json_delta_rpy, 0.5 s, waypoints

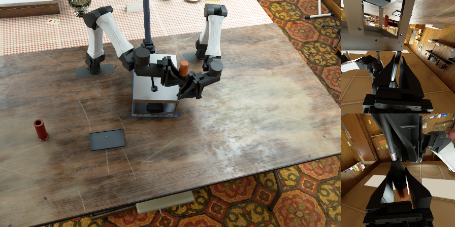R 442 29 1008, 30 95 0, -95 30 -2, 36. L 445 32 903, 19 -98 -10, 98 19 1, 17. Camera 1401 -410 2071, -58 25 -78, 29 95 9

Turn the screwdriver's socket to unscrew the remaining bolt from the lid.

{"right": {"position": {"x": -0.1, "y": 0.0, "z": 0.0}, "rotation": {"roll": 0.0, "pitch": 0.0, "yaw": 0.1}, "grip": 0.34}, "left": {"position": {"x": -1.3, "y": -0.5, "z": -0.8}, "rotation": {"roll": -0.2, "pitch": 0.3, "yaw": -2.8}, "grip": 0.01}}
